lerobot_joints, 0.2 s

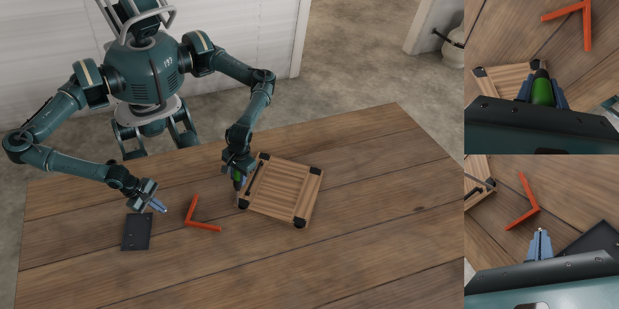R joints 85 56 -102 109 -93 43 21, 481 -153 839, 27 47 -84, 55 -79 -27, 2. L joints 90 22 -86 73 -91 93 -22, 552 110 922, 0 -1 -100, -95 -31 0, 32. Torso joints 335. Base. Camera 1191 -274 1847, -59 33 -73, 49 87 0
{"right_j1.pos": 85.1, "right_j2.pos": 55.7, "right_j3.pos": -102.1, "right_j4.pos": 108.7, "right_j5.pos": -93.4, "right_j6.pos": 42.8, "right_j7.pos": 21.3, "right_grip.pos": 2, "left_j1.pos": 89.9, "left_j2.pos": 22.5, "left_j3.pos": -86.3, "left_j4.pos": 72.5, "left_j5.pos": -90.8, "left_j6.pos": 92.7, "left_j7.pos": -21.6, "left_grip.pos": 29, "t1.pos": 335.4, "forward.pos": 0.0, "left.pos": 0.0, "turn_left.pos": 0.0}

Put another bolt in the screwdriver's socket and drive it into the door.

{"right_j1.pos": 84.1, "right_j2.pos": 55.6, "right_j3.pos": -101.6, "right_j4.pos": 108.9, "right_j5.pos": -94.3, "right_j6.pos": 40.1, "right_j7.pos": 13.2, "right_grip.pos": 0, "left_j1.pos": 89.3, "left_j2.pos": 22.5, "left_j3.pos": -86.6, "left_j4.pos": 72.5, "left_j5.pos": -91.2, "left_j6.pos": 92.0, "left_j7.pos": -21.8, "left_grip.pos": 0, "t1.pos": 335.0, "forward.pos": 0.0, "left.pos": 0.1, "turn_left.pos": 0.0}
